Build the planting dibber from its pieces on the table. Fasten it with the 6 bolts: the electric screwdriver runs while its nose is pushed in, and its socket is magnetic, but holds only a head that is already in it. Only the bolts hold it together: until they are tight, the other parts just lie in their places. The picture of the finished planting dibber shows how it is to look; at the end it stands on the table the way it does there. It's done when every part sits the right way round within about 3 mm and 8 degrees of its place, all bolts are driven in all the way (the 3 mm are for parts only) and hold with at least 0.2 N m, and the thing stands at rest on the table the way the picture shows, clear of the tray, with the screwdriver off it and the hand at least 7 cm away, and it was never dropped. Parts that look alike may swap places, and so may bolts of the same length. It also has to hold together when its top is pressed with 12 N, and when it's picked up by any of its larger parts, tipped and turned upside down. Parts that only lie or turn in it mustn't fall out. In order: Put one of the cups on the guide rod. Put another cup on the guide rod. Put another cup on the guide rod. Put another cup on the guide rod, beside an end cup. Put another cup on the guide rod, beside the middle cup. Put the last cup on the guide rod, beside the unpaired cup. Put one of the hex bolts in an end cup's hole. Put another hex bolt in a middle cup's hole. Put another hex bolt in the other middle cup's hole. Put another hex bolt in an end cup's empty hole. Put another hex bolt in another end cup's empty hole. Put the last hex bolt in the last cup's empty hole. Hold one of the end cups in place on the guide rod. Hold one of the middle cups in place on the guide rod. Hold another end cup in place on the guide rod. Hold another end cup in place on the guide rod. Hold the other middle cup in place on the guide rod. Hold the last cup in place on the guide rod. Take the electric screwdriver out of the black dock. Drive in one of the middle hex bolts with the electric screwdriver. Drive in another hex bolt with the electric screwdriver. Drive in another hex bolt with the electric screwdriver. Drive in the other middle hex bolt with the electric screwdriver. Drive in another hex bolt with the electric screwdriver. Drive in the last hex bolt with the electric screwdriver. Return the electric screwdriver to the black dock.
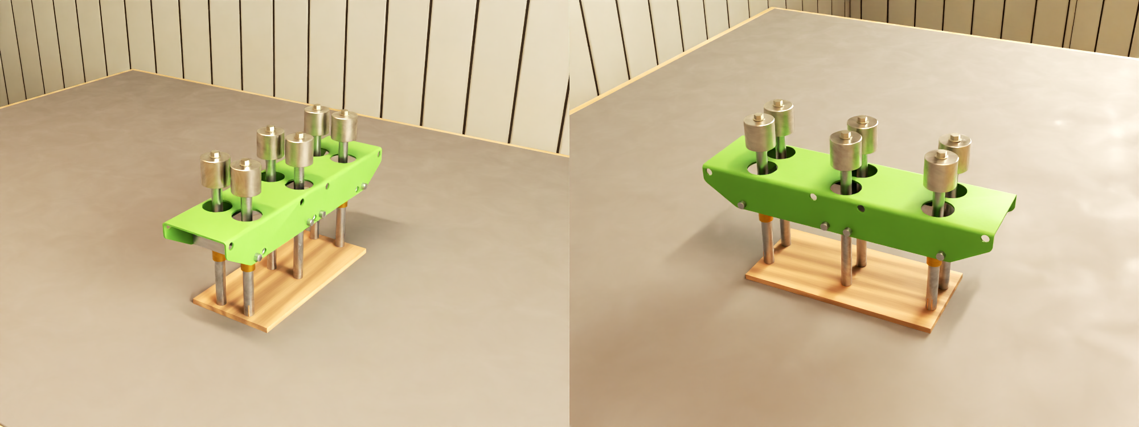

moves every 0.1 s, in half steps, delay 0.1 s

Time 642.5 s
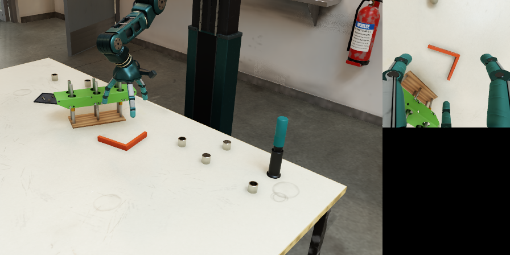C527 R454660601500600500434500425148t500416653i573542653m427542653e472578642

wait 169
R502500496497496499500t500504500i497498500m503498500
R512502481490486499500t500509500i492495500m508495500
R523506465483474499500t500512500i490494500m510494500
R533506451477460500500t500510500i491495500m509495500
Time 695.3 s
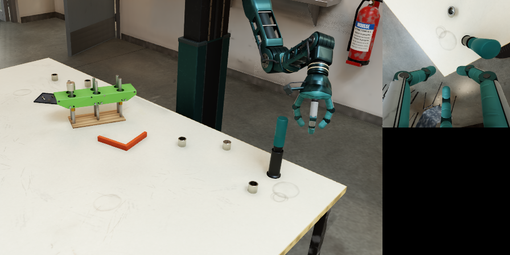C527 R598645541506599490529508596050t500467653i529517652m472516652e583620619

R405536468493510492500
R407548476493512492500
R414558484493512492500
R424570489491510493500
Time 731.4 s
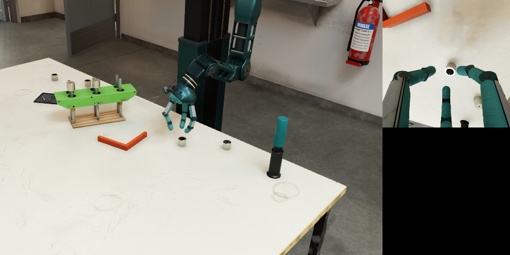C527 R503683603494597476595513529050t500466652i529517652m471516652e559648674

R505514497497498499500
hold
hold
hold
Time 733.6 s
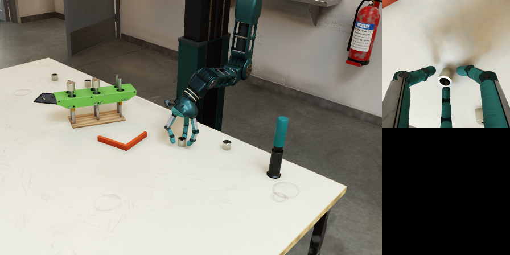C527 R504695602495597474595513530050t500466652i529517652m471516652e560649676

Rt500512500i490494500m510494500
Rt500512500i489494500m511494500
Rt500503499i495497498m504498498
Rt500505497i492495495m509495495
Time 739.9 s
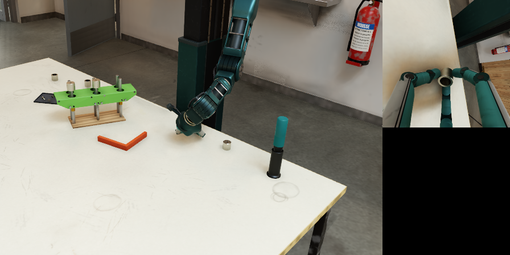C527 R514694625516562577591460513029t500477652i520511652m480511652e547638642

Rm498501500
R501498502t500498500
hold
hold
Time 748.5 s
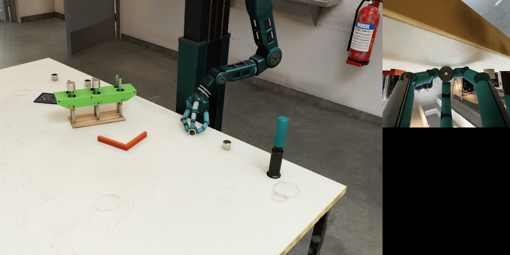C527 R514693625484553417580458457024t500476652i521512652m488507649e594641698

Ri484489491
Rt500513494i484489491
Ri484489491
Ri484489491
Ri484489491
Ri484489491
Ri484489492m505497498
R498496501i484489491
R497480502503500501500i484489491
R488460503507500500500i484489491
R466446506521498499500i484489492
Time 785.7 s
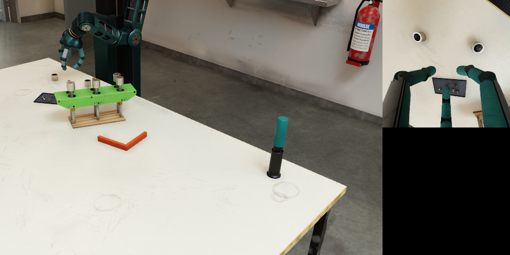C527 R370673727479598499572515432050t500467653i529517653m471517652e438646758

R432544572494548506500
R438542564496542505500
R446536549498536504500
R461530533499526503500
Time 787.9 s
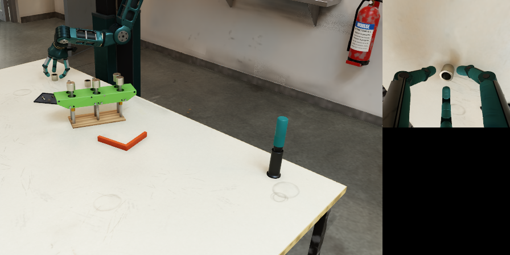C527 R349692748475597505530513405050t500467653i529517653m471517652e427643759

R500518500
hold
Rt500505500i496498500m504498500
Rt500511500i491495500m509495500
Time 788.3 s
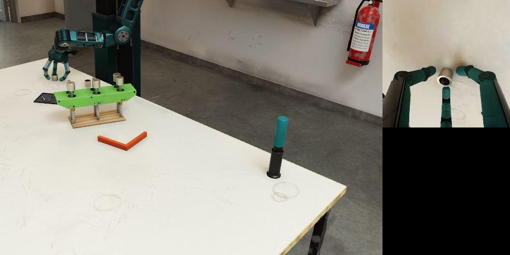C527 R349695747475597505530513405049t500467653i528516652m471517652e427643759

Rt500512500i490494500m510494500
Rt500512500i490494500m510494500
Rt500506500i496498500m504497500
Rt500499499i501501500
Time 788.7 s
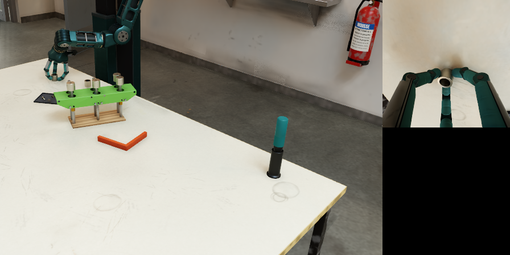C527 R349695748475597505530513405028t500478654i519511653m481511653e427643759

Rt500506497i493496497m506497497
R500500500t500512495i487492494m512493494
Rt500516494i482490491m517490491
hold
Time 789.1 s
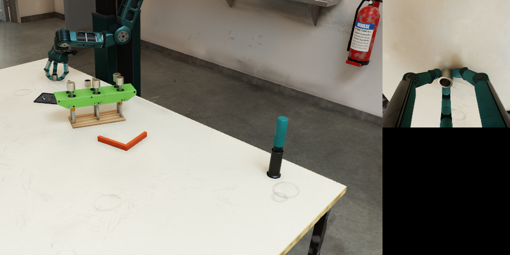C527 R349695748475597505530513405026t500479653i519511652m482511652e427643759

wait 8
Rm516491492
hold
hold
hold
Rm516492492
hold
hold
hold
hold
R501486497498500501500m516492492
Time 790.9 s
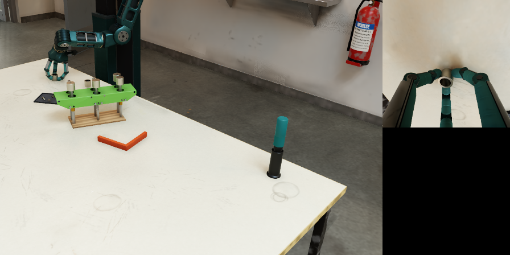C527 R349695748475597505530513405025t500480653i519511652m482510652e427643759

R499470491498500504500m516492492
R499464468490502511500i483490491m516492492
R500468439479506520500m516492492
R503476423470508528500m516492492
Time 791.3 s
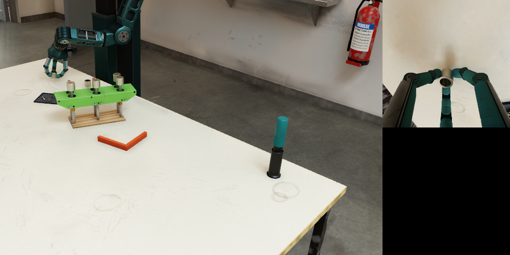C527 R349690744471596502529511405025t500480653i519511652m482510652e428643759

R507480419466508528500m516492492
R514484419463508527500m516492492
R517484417460510527500m516492492
R522486421460510522500m516492492
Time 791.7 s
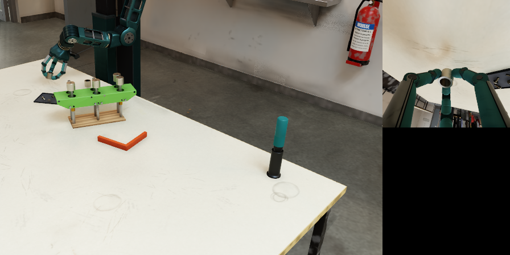C527 R350685727452586483522493403025t500480653i519511652m482510652e434645758

R524484427458510519500m516492492
R528482434457510517500m516492492
R533482438457512514500m516492492
R536482443455512511500m516492492
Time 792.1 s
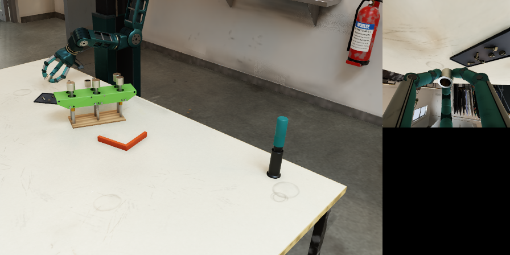C527 R354682710438569463518467407025t500480653i519511652m482510652e440646760

R536482448456512508500m516492492
R539480453456514505500m516492492
R544480457455514504500m516492492
R545484463453514500500m516492492
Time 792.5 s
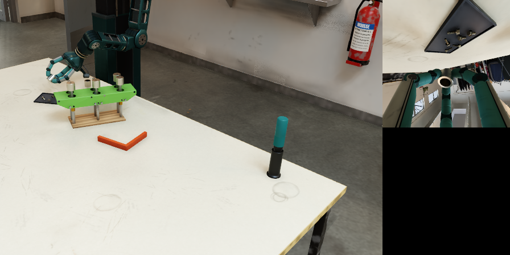C527 R362677698429551451512440421025t500480653i518511652m482510652e446648763

R547486469456516497500m516492492
R547488474456516494500m516492492
R549492477456516494500m516492492
R548494483457516491500m516492492
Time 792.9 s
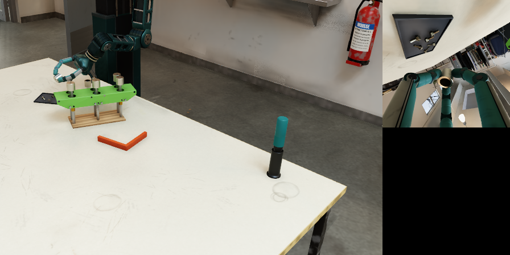C527 R372673691423534446502417444025t500480653i518511652m482510652e451648768

R549496489459516487500m516492492
R549496491460516484500m516492492
R551500495459516483500m516492492
R551504499460516480500m516492492
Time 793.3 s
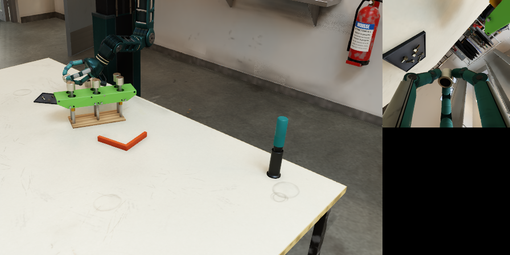C527 R382672688419524447489405472025t500480653i518511652m482510652e455649773

R551506504463516478500m516492492
R551510507464516475500m516492492
R552512508466516474500m516492492
R552516508466518471500m516492492
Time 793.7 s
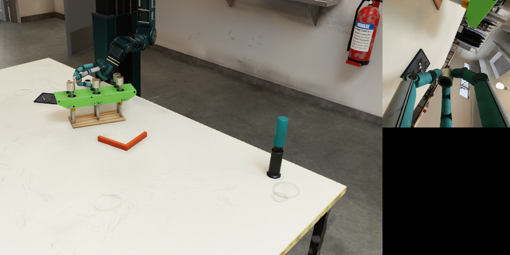C527 R393674689416523451472404502025t500480653i518511652m482510652e457648780

R551520511470518469500m516492492
R551522511471516468500m516492492
R552524515473516467500m516492492
R554526516474516464500m516492492
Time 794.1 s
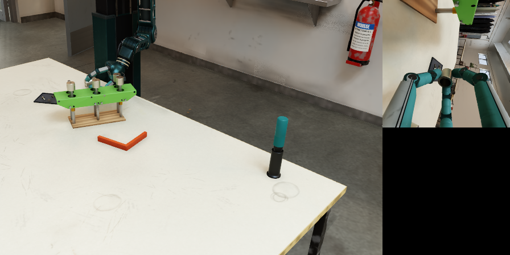C527 R404678691416531456454416528025t500480653i518511652m482510652e457648786

R555528518475518463500m516492492
R556530520480518463500m516492492
R557530521482516462500m516493492
R554530519484514465500m516493492
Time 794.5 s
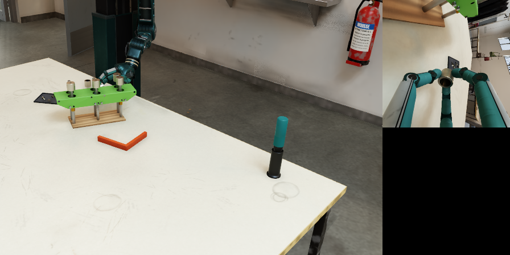C527 R416684695421546460439437549025t500480653i518511652m482510652e456647792

R547528516486512469500i484490491m516493492
R534524514492508475500i484490491m516493492
R522520510495506484500i484490491m516493492
R513512506498504492500i484490491m516493492
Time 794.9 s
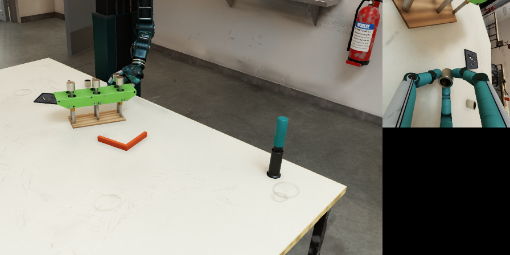C527 R427691699429560462432458560025t500480653i518511652m482510652e455646797

Ri484490491m516493492
Ri484490491m516493492
R500500500i484490491m516493492
Ri484490491m516493492
Ri484490491m516493492
Ri484490491m516493492
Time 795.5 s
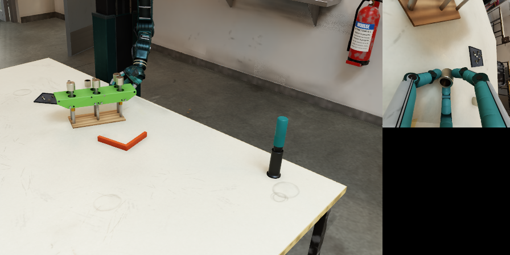C527 R428692699431562463432461561025t500480653i518511652m482510652e454645798

Ri484490491m516493492
Ri484490491m516493492
Ri484490491m516493492
Ri484490491m516493492
R500500500i484490491m516493492
R500504500i484490491m516493492
R500508500i484490491m516493492
R500510500i484490491m516493492
R501508502t500508497i490494495m510496496
R501504502t500501499i498499499m502499499
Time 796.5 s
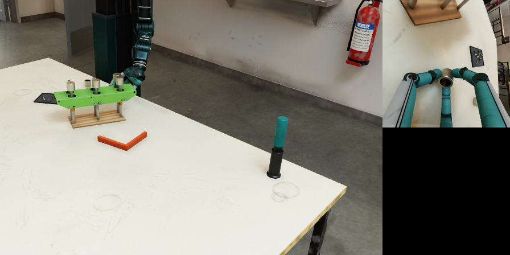C527 R428694699431562463432461562025t500480653i518511652m482510652e454645798

Rt500499500i501500500m499500500
R500500500t500499500i501501500m499501500
Rt500499500
hold
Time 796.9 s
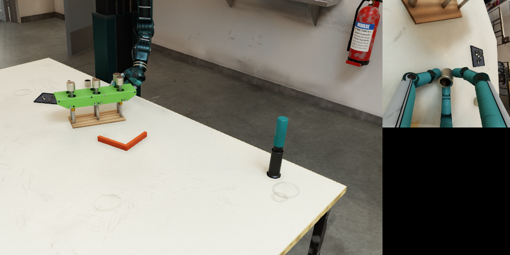C527 R428694700431562463432461561029t500478653i520512653m480511653e454645798

Rt500497500i502501500m498501500
hold
hold
Ri500500499
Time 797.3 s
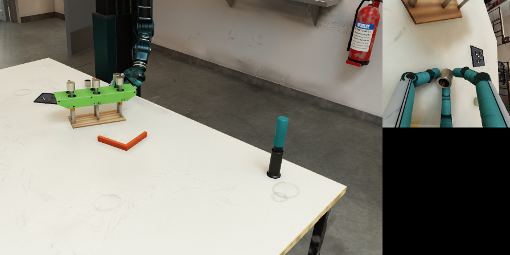C527 R428694700431562463432461562032t500476653i521512653m479512653e454645798

Rt500497500i501501500m499501500
R502498499t500497499
hold
hold
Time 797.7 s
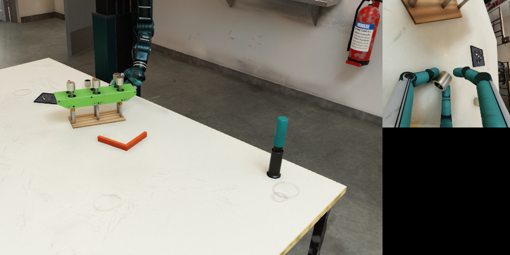C527 R429694700431562463432461562036t500474653i522513652m477513653e454645798

Rt500499500i502501500m499501500
hold
Rt500498501i503502500m497502500
R500498500t500498500
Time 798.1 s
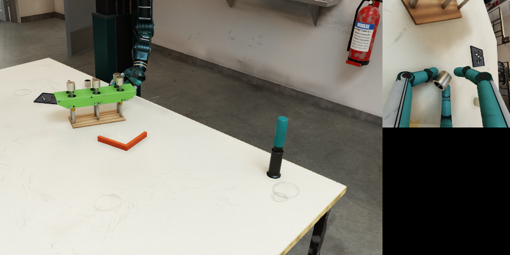C527 R429694699431562463432461562039t500472652i524514652m476514653e454645797

Rt500498500
hold
Rt500497500i502501500m498501500
R500498500t500498500
Ri502501500
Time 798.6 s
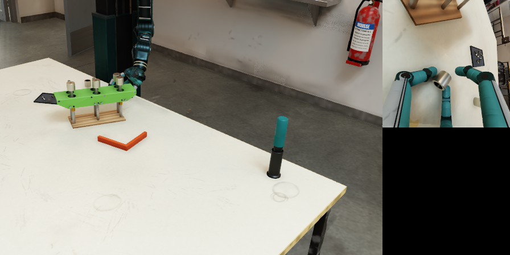C527 R429694699431562463432461562044t500469652i526515653m474515653e454645797

hold
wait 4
R500498500
R500486500
R498470501t500498500i501501500m499501500
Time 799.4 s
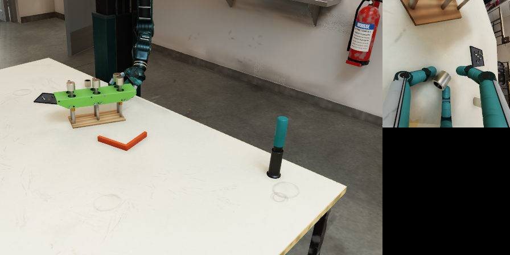C527 R429693699431562463432461562048t500468652i528516653m472516653e454645797

R498462501503504493500t500493500i506503500m494504500
R497464499508510486500t500492500i507504500m493504500
R497470495515520475500
R496478493521530466500
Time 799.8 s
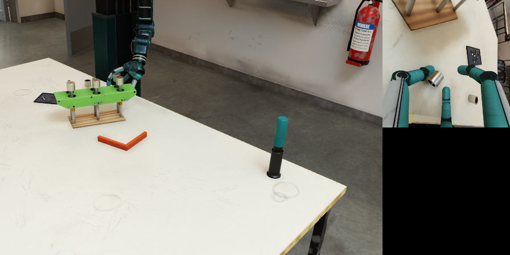C527 R428687700433566466432462563058t500462652i532518653m468519653e455646796

R496482493524534459500
R496486493526536458500
R497490495526536458500
R495492496525536457500
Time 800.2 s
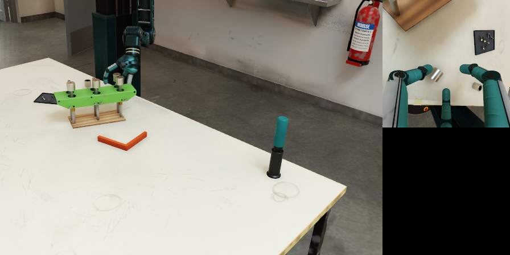C527 R428683699450586493438470572064t500460652i535520653m465520653e455649778

R495494496525534457500
R495494496526534458500
R495496496526534458500
R496498498525536457500
